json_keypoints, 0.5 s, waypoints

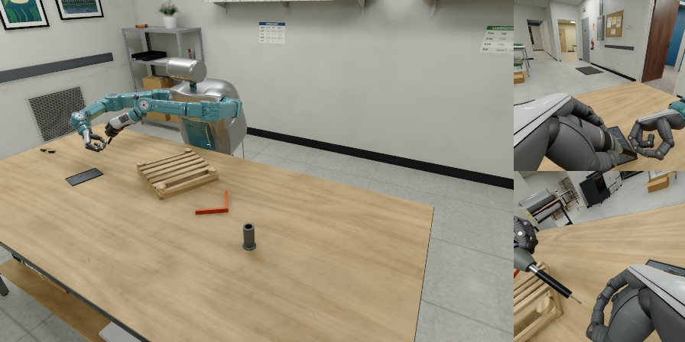R 639 -203 111, -45 76 -47, 89 33 -31, 0, tips 18 40 105, 21 50 108, 7 45 63. L 642 -95 217, -9 -67 -74, -98 19 -6, 25, tips 20 -27 123, 23 -67 124, 6 -67 124. Base. Camera 1487 1180 761, -75 -45 -49, -50 87 -2
{"right": {"points": [693.2, -294.8, 166.4, 630.5, -206.5, 113.6, 648.3, -199.9, 107.4], "thumb": [18.4, 40.4, 105.4], "index": [20.5, 50.2, 107.6], "middle": [6.6, 44.8, 63.0]}, "left": {"points": [652.1, -14.7, 305.9, 619.9, -90.5, 215.8, 663.8, -99.2, 218.5], "thumb": [19.6, -27.3, 123.4], "index": [23.3, -67.5, 124.4], "middle": [5.7, -66.9, 123.8]}, "base": [0.0, 0.0, 0.000]}

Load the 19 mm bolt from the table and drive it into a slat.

{"right": {"points": [713.0, -316.6, 181.9, 663.9, -236.6, 106.4, 682.7, -233.1, 100.6], "thumb": [17.9, 36.6, 106.3], "index": [18.8, 57.1, 107.6], "middle": [6.6, 43.6, 72.6]}, "left": {"points": [660.4, 26.9, 335.5, 635.3, -36.5, 235.6, 664.8, -43.0, 236.9], "thumb": [20.7, -58.3, 110.4], "index": [21.7, -50.8, 118.5], "middle": [5.5, -52.5, 116.9]}}
